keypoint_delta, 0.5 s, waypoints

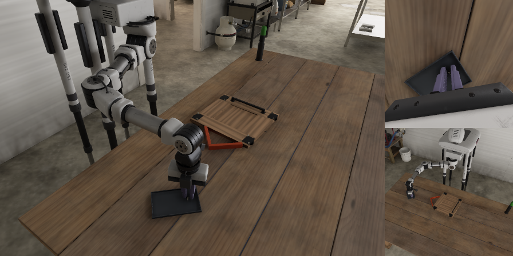R -10 656 528, 0 100 0, 98 0 -20, 11. Base. Camera 672, 0 60 80, 100 0 0

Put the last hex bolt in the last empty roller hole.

R498305502510500516497500488 B500500500
